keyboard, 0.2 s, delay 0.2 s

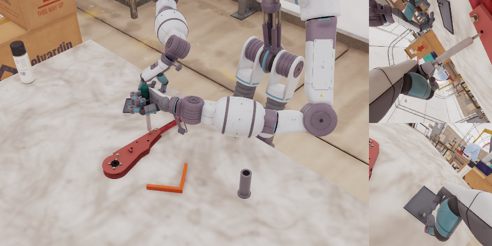R -167 1167 1517, 0 100 0, -100 0 -6, 5, tips 24 40 133, 26 76 135, 8 54 93. L -244 997 1235, -96 -3 -29, 29 5 -96, 0, tips 47 -77 128, 30 -52 80, 7 -50 80. Base. Camera 1970, -2 66 75, 100 3 0

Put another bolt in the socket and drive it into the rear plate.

L> f1
